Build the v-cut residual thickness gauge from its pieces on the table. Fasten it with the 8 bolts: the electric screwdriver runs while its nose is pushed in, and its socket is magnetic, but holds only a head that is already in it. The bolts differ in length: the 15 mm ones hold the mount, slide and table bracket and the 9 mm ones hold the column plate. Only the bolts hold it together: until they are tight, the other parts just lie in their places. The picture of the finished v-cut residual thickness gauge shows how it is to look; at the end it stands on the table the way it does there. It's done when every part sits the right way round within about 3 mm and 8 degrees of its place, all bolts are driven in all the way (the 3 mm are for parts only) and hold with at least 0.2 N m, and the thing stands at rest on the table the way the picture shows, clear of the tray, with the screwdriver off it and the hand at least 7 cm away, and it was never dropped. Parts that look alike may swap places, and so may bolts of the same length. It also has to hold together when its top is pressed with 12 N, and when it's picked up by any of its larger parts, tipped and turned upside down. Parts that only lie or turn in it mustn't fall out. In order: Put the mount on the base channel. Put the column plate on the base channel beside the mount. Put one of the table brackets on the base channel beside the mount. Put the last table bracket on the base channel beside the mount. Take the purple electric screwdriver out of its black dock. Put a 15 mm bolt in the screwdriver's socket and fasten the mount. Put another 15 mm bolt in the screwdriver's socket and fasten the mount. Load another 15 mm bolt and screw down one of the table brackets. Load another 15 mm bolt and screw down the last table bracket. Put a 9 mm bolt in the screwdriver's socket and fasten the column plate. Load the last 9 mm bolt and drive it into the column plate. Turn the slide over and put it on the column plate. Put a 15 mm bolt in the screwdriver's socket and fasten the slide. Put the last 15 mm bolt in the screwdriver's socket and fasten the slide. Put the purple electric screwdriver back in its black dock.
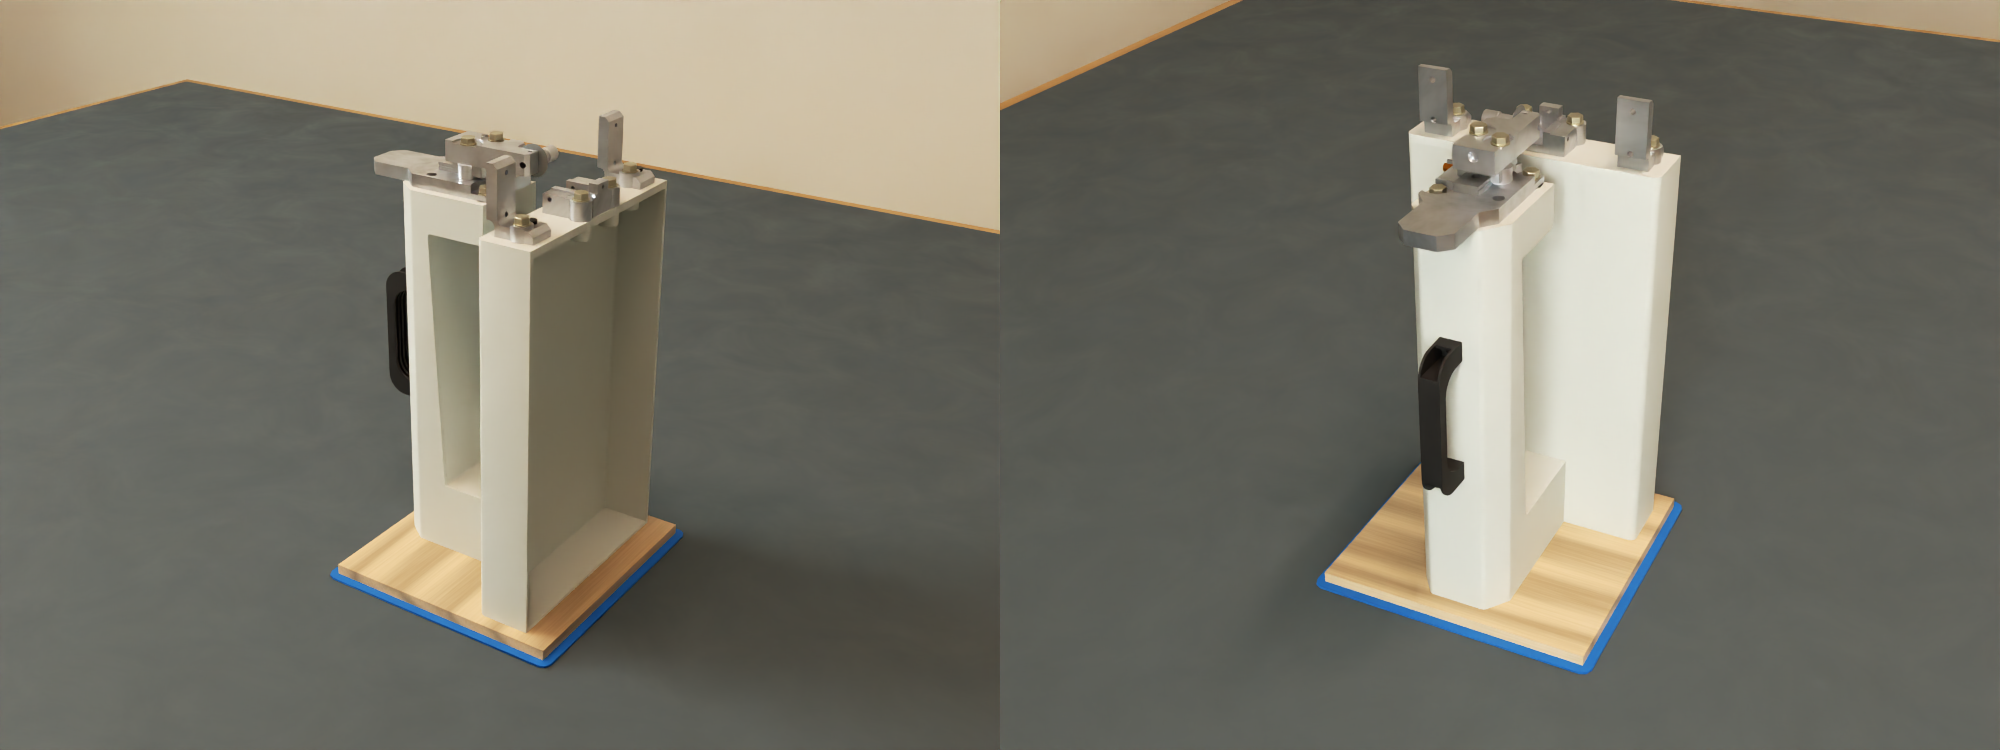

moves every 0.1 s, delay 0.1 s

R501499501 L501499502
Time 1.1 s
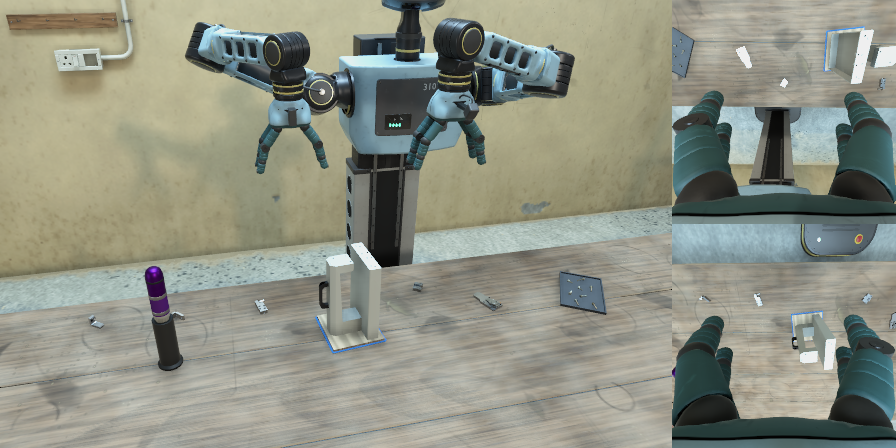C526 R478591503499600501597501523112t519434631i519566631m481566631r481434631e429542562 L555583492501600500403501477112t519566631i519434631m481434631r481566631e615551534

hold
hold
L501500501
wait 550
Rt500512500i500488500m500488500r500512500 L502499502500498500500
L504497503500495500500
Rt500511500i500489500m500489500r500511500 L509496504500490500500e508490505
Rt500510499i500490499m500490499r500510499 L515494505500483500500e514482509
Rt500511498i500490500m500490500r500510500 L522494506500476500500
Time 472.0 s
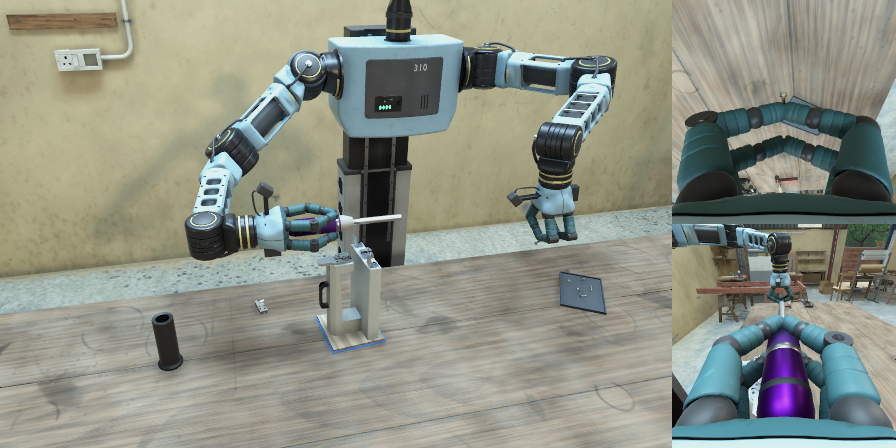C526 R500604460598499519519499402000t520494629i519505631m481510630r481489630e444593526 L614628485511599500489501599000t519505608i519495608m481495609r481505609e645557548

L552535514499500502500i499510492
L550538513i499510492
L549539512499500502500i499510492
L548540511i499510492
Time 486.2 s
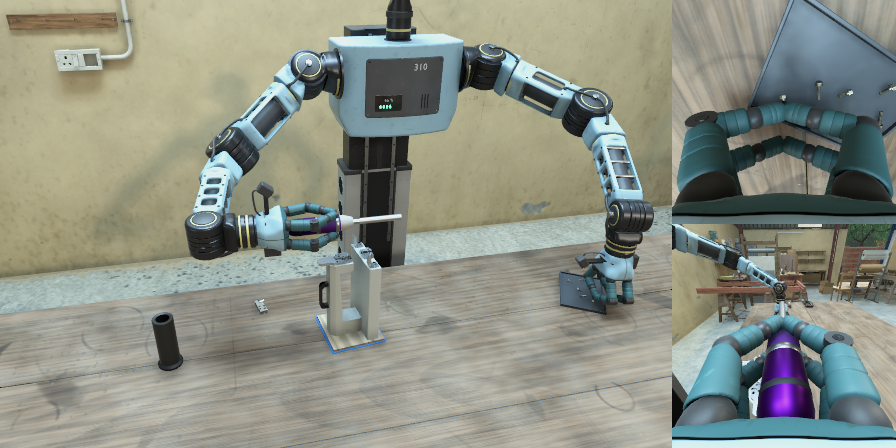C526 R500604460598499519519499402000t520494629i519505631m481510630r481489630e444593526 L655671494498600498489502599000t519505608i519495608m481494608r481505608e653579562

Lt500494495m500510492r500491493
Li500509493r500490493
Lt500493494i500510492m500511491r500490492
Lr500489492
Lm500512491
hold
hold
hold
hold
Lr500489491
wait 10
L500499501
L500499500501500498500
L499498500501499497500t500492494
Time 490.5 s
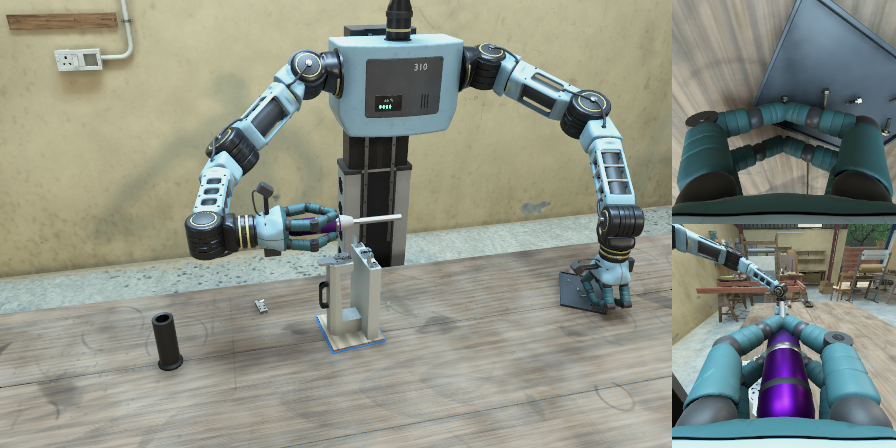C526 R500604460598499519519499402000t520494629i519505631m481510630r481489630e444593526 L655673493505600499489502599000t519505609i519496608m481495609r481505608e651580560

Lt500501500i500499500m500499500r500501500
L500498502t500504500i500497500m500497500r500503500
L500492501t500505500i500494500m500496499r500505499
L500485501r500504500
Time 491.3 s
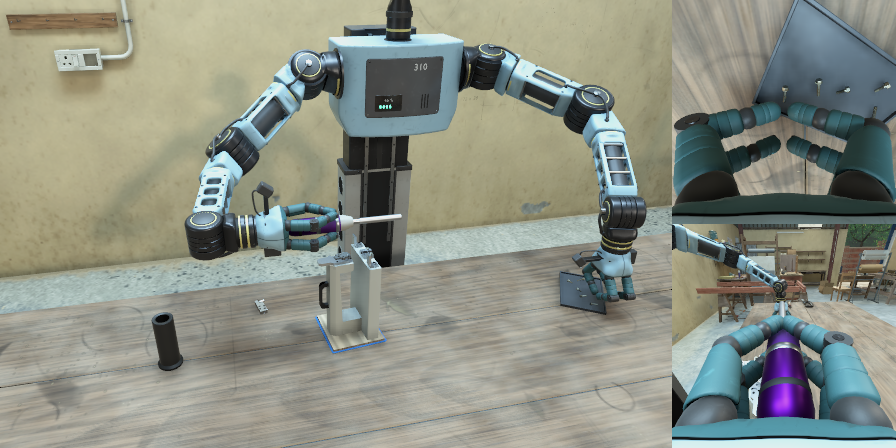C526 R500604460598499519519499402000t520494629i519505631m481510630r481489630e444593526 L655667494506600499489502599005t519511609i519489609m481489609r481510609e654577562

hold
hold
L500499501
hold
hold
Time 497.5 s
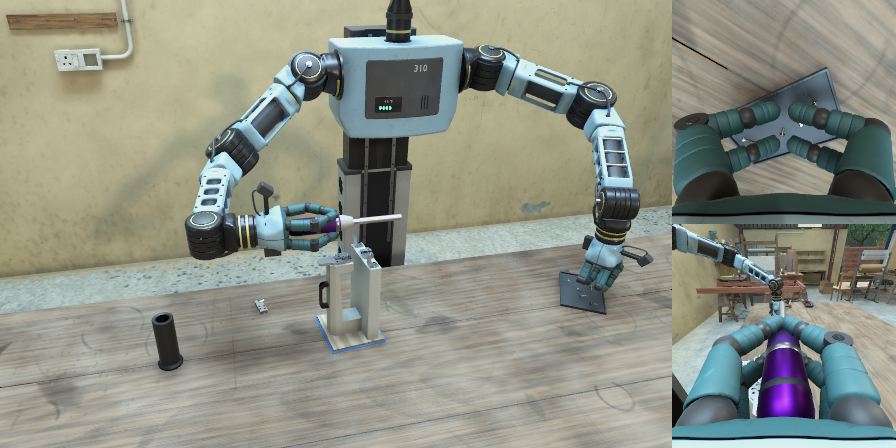C526 R500604460598499519519499402000t520494629i519505631m481510630r481489630e443594526 L652666500504600502430505428005t519511609i519489609m481489609r481510609e658577568

L499500504500476500500
L499500504500475500500
L499500504499475499500
L499500504499476499500
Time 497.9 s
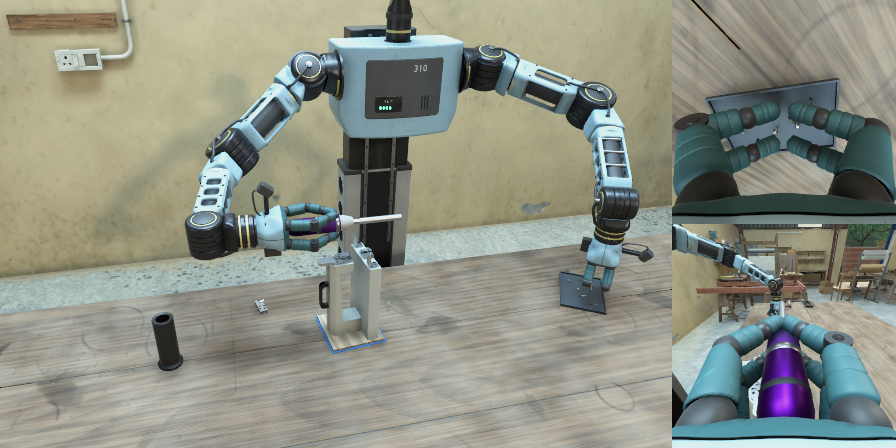C526 R500604460598499519519499402000t520494629i519505631m481510630r481489630e443594526 L651666501503600503457504410005t519511609i519489609m481489609r481510609e658577569

L500500503499476499500
L500500503499476500500
L500500504499476500500
L499500504499476500500
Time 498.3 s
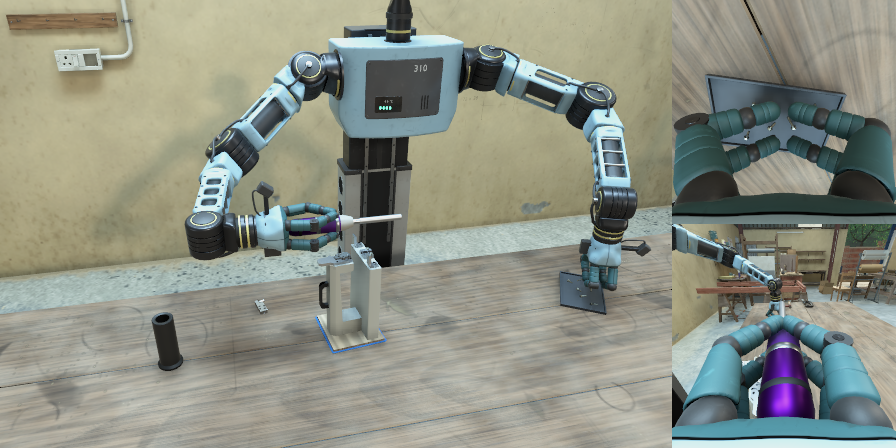C526 R500604460598499519519499402000t520494629i519505631m481510630r481489630e443594526 L651666502503600503482504402005t519511609i519489609m481489609r481510609e658577569

L499500504500476500500
L499500503500476500500e499498498
L499500503500476500500
L499500503499476500500
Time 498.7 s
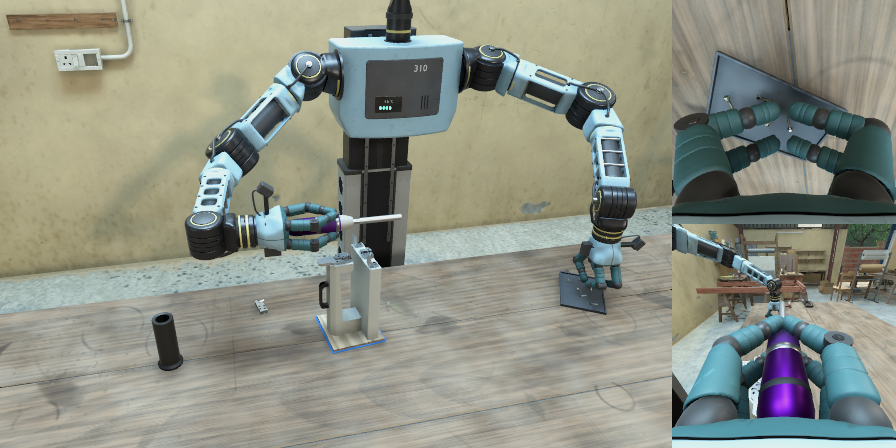C526 R500604460598499519519499402000t520494629i519505631m481510630r481489630e443593526 L651667503502600504514503401005t519511609i519489609m481489609r481510609e658577570

L499501504499476500500
L500501504499476500500
L500501504500476500500
L500501503500477500500
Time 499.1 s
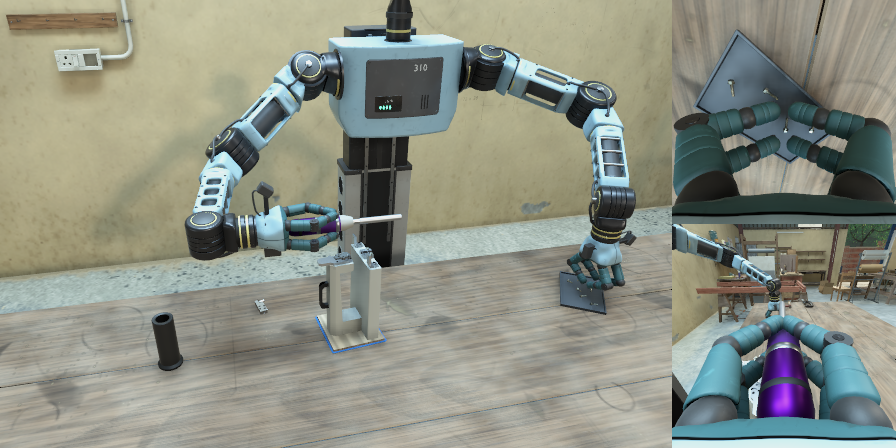C526 R500604460598499519519499402000t520494629i519505631m481510630r481489630e444593526 L651667503501600503542502409005t519511609i519489609m481489609r481510609e659577571

L499501503500478500500
L499501502499480499500
L500501502499482499500
L500500502500486500500
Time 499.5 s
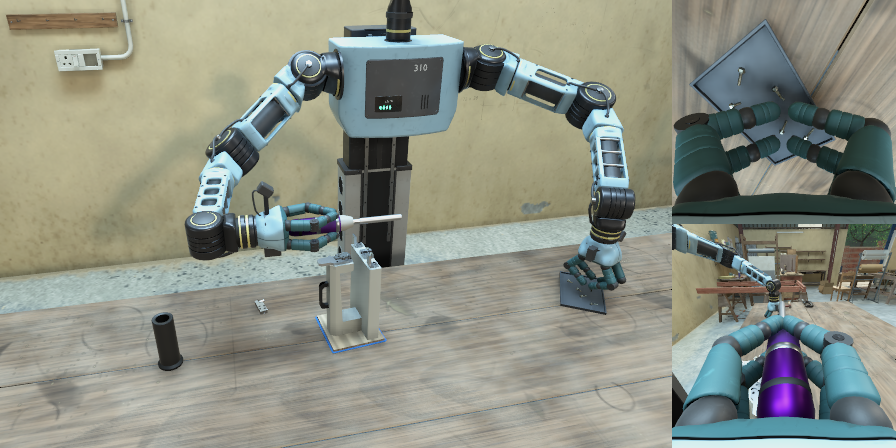C526 R500604460598499519519499402000t520494629i519505631m481510630r481489630e444593526 L651668504501600503562502422005t519511609i519489609m481489609r481510609e659578571

L500500502500489500500
L500500501500491500500
L500500501500493500500
hold
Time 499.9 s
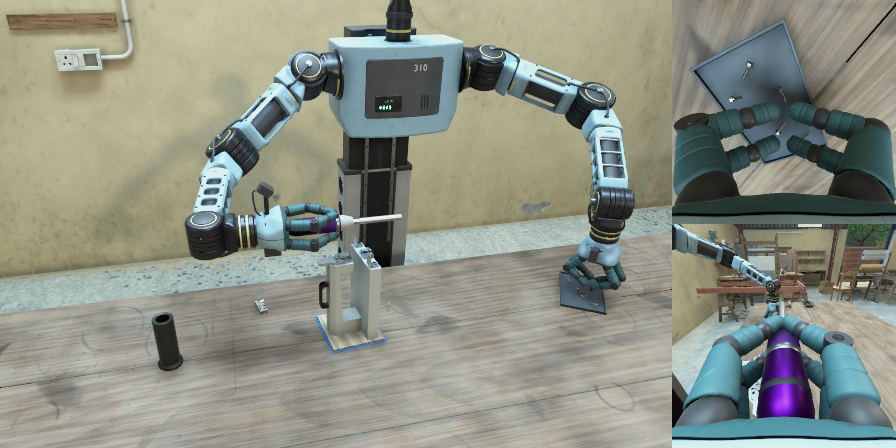C526 R500604460598499519519499402000t520494629i519505631m481510630r481489630e444593526 L651668504501600503574501433005t519511609i519489609m481489609r481510609e659578571

hold
hold
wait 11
L500502501
L499506502499500500500
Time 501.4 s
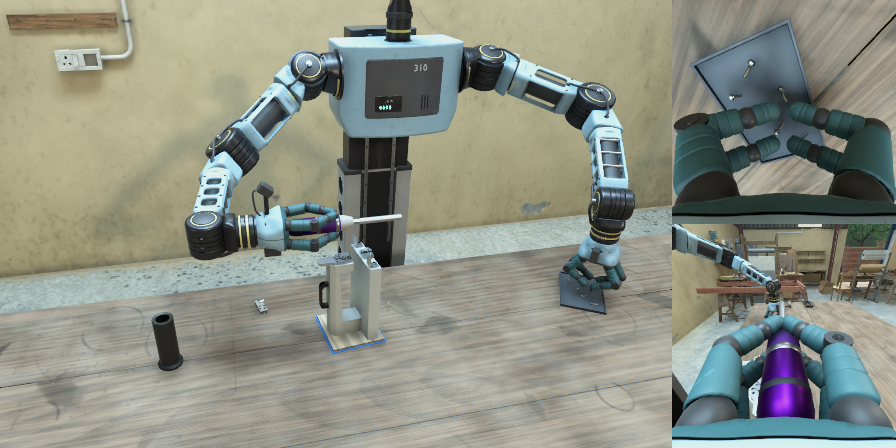C526 R500604460598499519519499402000t520494629i519505631m481510630r481489630e444593526 L651668504500600503576502435005t519511609i519489609m481489609r481510609e659578571

L499511502
L500514502
L500514502
L500513502
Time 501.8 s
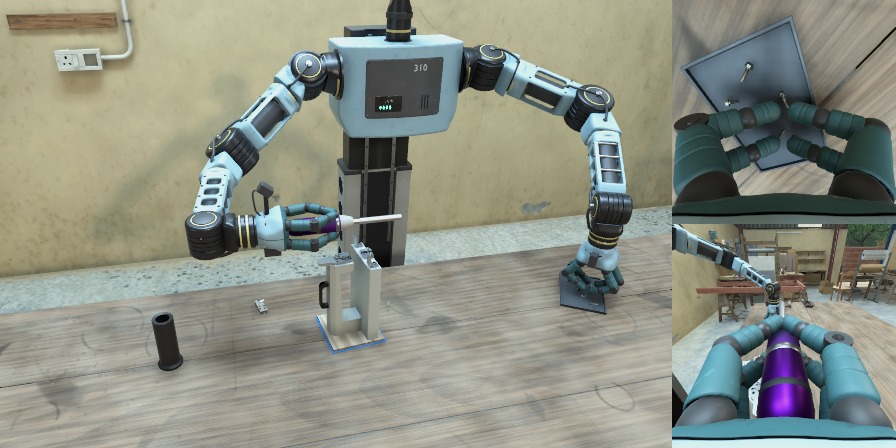C526 R500604460598499519519499402000t520494629i519505631m481510630r481489630e444593526 L651672504500600503576501435005t519511609i519489609m481489609r481510609e658579571

L500510502
L501508501
L501506501r500501501
L501506501t500496500i500504500m500504501r500496501
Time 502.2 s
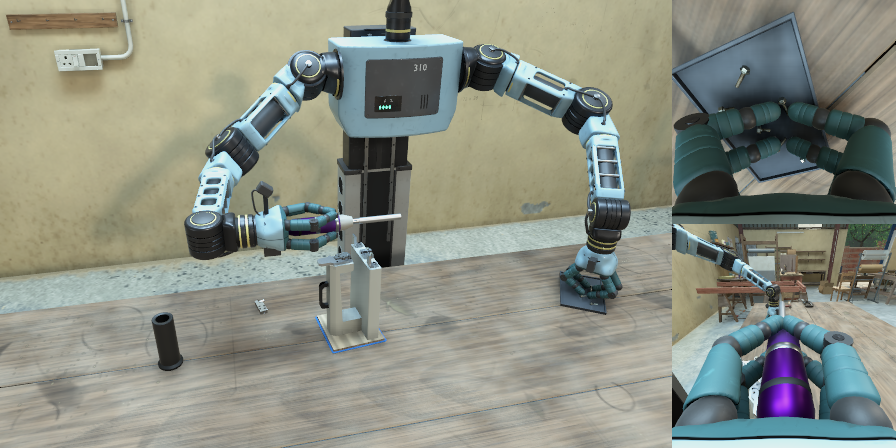C526 R499604460598499519519499402000t520494629i519505631m481510630r481489630e444593526 L651675504500600502576501435005t519511608i519490608m481490608r481510608e657581570

hold
L500506501t500496501i500504501
Lt500497501i500504501m500503502r500497502
Lt500499500i500502499m500501500r500499500
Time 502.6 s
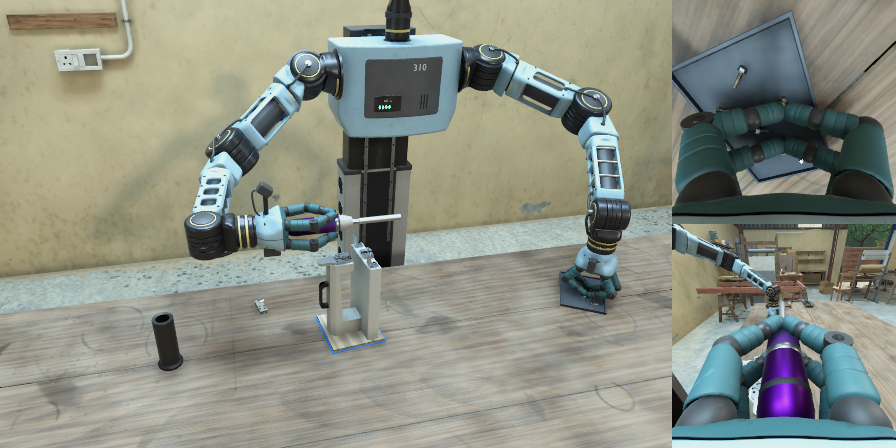C526 R499604460598499519519499402000t520494629i519505631m481510630r481489630e444593526 L651675504500600502576501435000t519506608i519494608m481494607r481505607e657581570

Lm500501499r500499499
hold
hold
Lm500500501
L500504502r500500501
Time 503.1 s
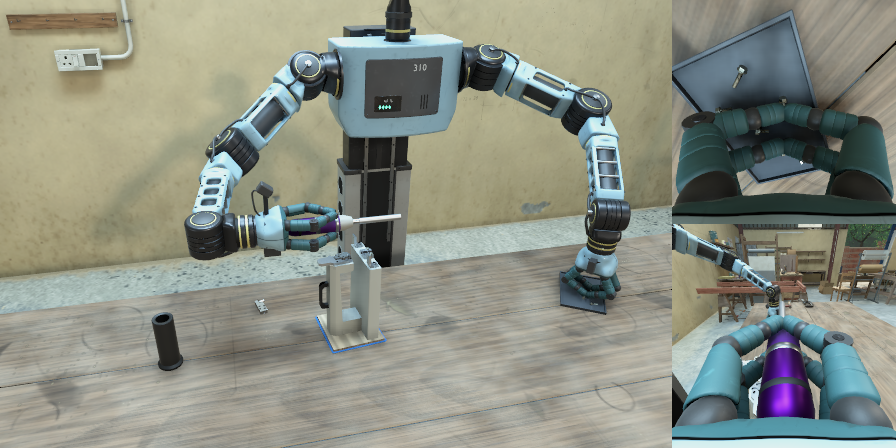C526 R499604460598499519519499402000t520494629i519505631m481510630r481489630e444593526 L651675504501600502576501435000t519506607i519494607m481495606r481505606e657581570

L500500502
L500495502
L500491502
L500488501t500499500i500501500m500502500r500498500
L500490501t500498499i500502499m500503499r500497499
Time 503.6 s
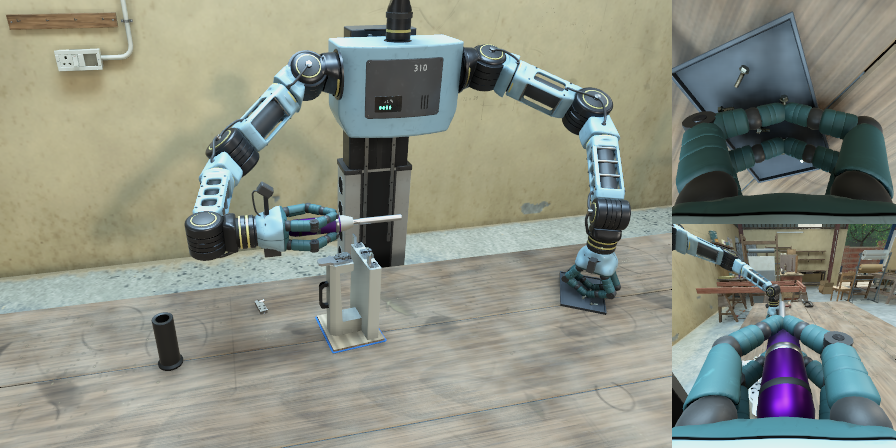C526 R500604460598499519519499402000t520494629i519505631m481510630r481489630e444593526 L651674504500600503576501434000t519506608i519495607m481494607r481506607e657581570

Li500503499r500496499
Lt500498499i500504498m500504498r500496498
L500499501t500497499i500504498r500496498
Lt500497498i500505497m500505497r500495497
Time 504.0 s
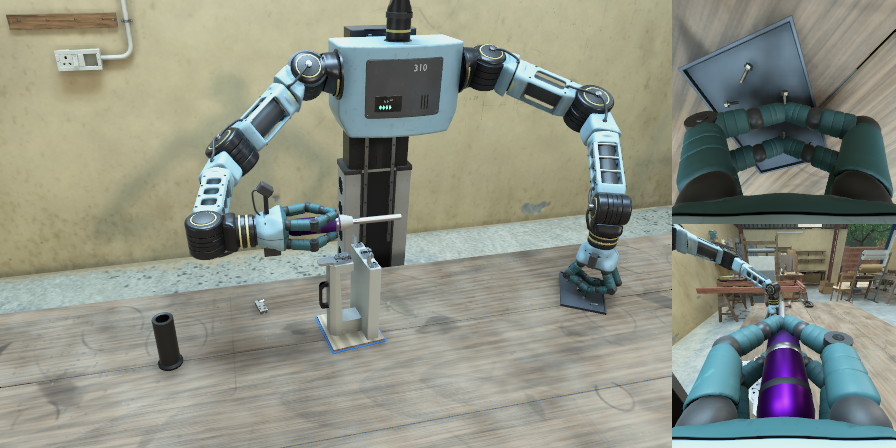C526 R500604460598499519519499402000t520494629i519505631m481510630r481489630e443593526 L651672504501600502576501435000t519505608i519496607m481495607r481504607e658580571

Lt500496498i500505497m500506496r500494496
Li500506497
Lt500496497i500506496m500507495r500493495
Lt500495497i500507496m500508495
Lt500495496i500508494m500508494r500492494
Lt500494496m500509494r500491494
Li500509494m500509493r500491493
Lt500494495i500509493m500510492r500490492
Lt500493495i500510493
L500500501
L500502501
L500503501t500494495i500509493m500510492r500490492
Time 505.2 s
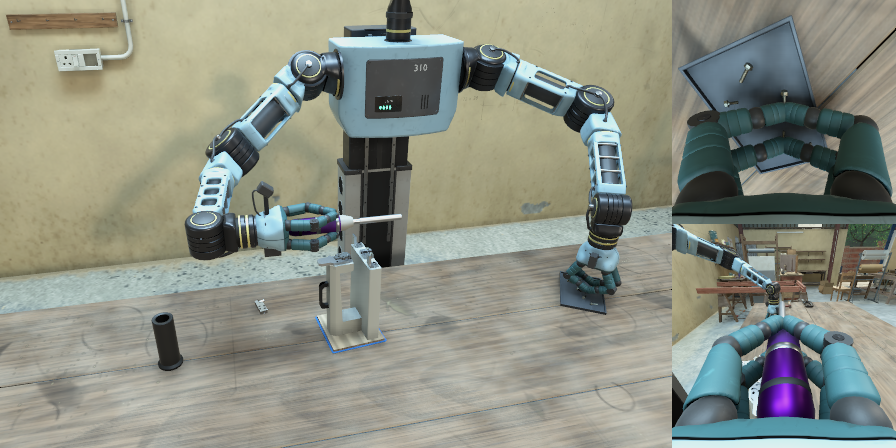C526 R500604460598499519519499402000t520494629i519505631m481510630r481489630e444593526 L651672504500600502576501435000t519504608i519497607m481496608r481504608e658580571

L500503502t500497497i500505495m500506495r500494495
Lt500503499i500498499m500499499r500501499
Lt500507501i500493501m500494501r500507501
Li500493502m500493501
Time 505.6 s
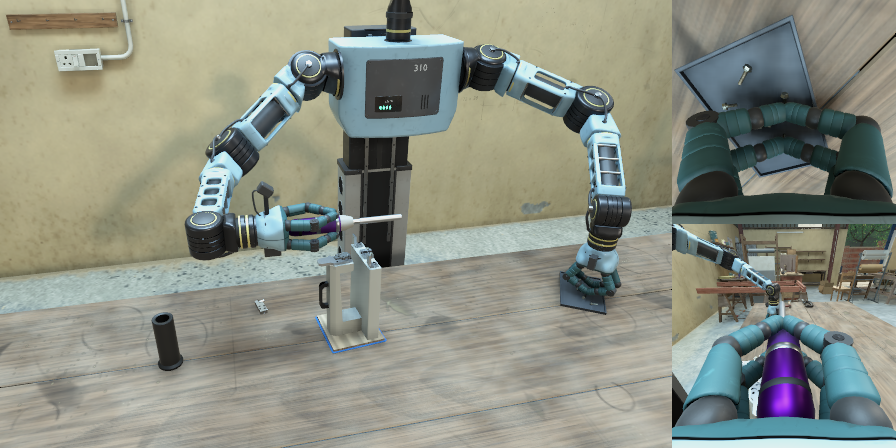C526 R500604460598499519519499402000t520494629i519505631m481510630r481489630e444593526 L651673504500600502576501435000t519507608i519495607m481494608r481506608e658580571

hold
Li500497501
hold
L500499501
L500495500
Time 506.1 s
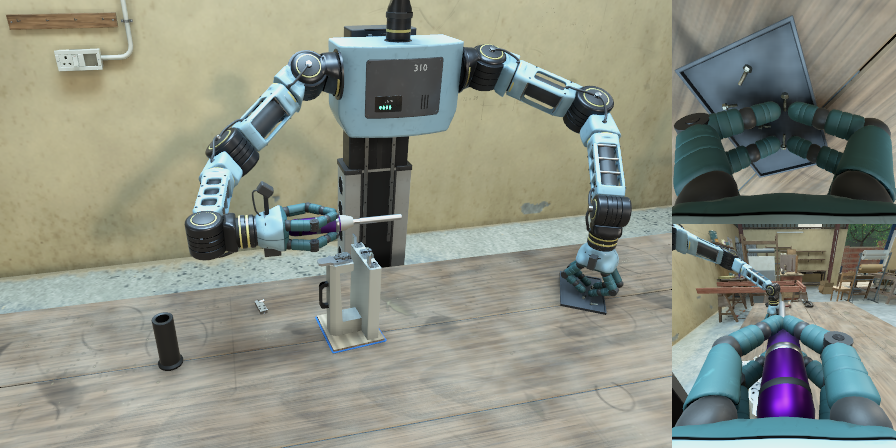C526 R500604460598499519519499402000t520494629i519505631m481510630r481489630e444593526 L651673504500600502576501435005t519511609i519489609m481489609r481511609e658580571

L500490500
L500486501
L500486501
L500490501
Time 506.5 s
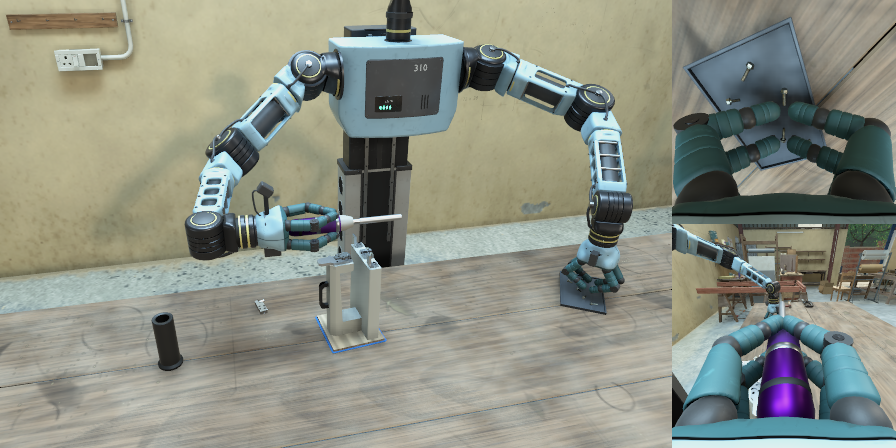C526 R500604460598499519519499402000t520494629i519505631m481510630r481489630e444593526 L651669504501600502576501434006t519511609i519489609m481489609r481511609e659579572

hold
hold
L500499501
hold
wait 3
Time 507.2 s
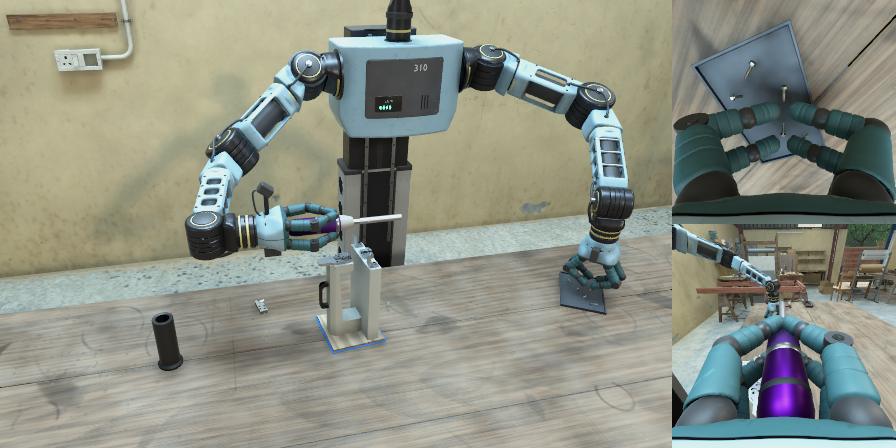C526 R500604460598499519519499402000t520494629i519505631m481510630r481489630e444593526 L651668504500600502576501435006t519511609i519489609m481489609r481511609e659578572

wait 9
L500499501500499499500
L500499501500496499500
L501499501500493500500
L501499501499490500500
L502499501499487500500
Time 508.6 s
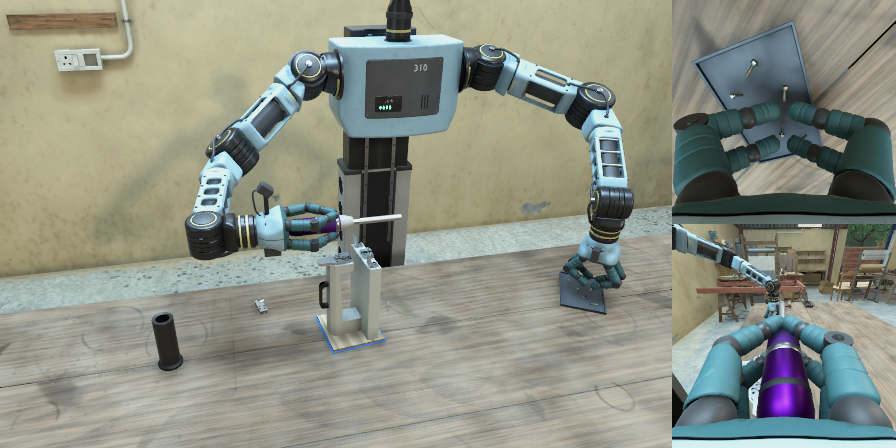C526 R500604460598499519519499402000t520494629i519505631m481510630r481489630e444593526 L651668504501600503579501439006t519511609i519489609m481489609r481511609e659578572

L502499500500485500500
L503499500500482500500
L503499499500479500500
L504500500500478500500e499499496
